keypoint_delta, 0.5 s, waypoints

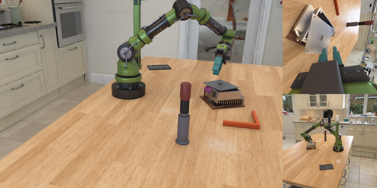R 350 351 1203, -39 65 -66, -30 -76 -58, 22. Camera 485, 0 36 93, 100 0 0

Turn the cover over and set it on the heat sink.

R498461433536548594505578590
